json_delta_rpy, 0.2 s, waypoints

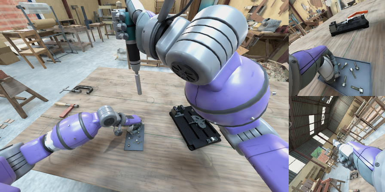R 434 158 500, 1 100 5, 100 -2 2, 0, tips 65 95 80, 22 34 64, 5 32 62, -12 31 58. L 438 102 -1, -13 -16 -98, -77 64 0, 0, tips 18 -40 105, 19 -55 107, 6 -45 63, -10 -44 56. Base. Head 10 42. Camera 182 15 515, 73 13 -67, 18 -98 0

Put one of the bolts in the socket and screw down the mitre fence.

{"right": {"position": {"x": -0.1, "y": 0.0, "z": 0.3}, "rotation": {"roll": -0.3, "pitch": 0.0, "yaw": 0.0}, "thumb": {"thumb_x": -1.2, "thumb_y": 0.6, "thumb_z": 0.1}, "index": {"index_x": 0.1, "index_y": 3.2, "index_z": -3.9}, "middle": {"middle_x": 0.6, "middle_y": 4.1, "middle_z": -4.8}, "ring": {"ring_x": 0.0, "ring_y": 3.1, "ring_z": -3.3}}, "left": {"position": {"x": 0.0, "y": 0.0, "z": 1.0}, "thumb": {"thumb_x": 0.4, "thumb_y": -3.0, "thumb_z": -1.7}, "index": {"index_x": 0.8, "index_y": 4.2, "index_z": -2.8}, "middle": {"middle_x": 0.0, "middle_y": 0.5, "middle_z": 0.4}, "ring": {"ring_x": 0.0, "ring_y": -0.1, "ring_z": 0.0}}, "base": {"forward": -0.1, "left": -0.2, "turn_left": 0.0}}
